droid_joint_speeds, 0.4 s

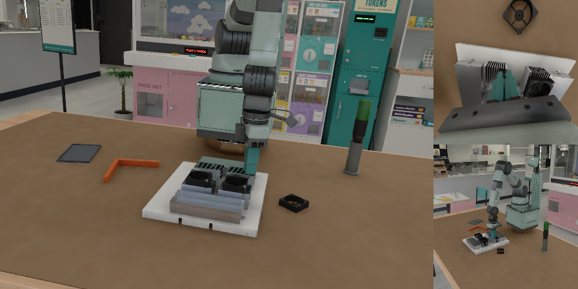R joints -25 46 -8 122 22 14 70, 377 94 81, 0 0 -100, 95 31 0, 7. Camera 1210 152 428, -93 -17 -33, -20 98 7

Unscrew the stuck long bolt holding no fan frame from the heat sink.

[0.00, 0.00, 0.00, 0.00, 0.00, 0.00, 0.00, 1.00]
